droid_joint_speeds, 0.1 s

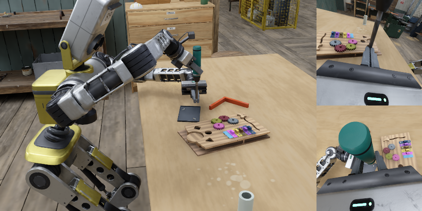R joints 123 4 -97 91 -98 61 -115, 481 135 234, 62 36 -70, 50 -86 0, 33. L joints 43 52 -40 90 -42 63 -76, 480 145 96, 9 -98 -17, -100 -9 -1, 2. Torso joints 239. Base. Camera 447 -1137 691, -9 90 -43, 100 8 -4

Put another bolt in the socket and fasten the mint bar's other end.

[0.00, 0.00, 0.00, 0.00, 0.00, 0.00, 0.00, 0.99, 0.01, 0.00, -0.01, -0.01, -0.01, 0.01, 0.00, 0.86, 0.000, 0.000, 0.000, 0.00]
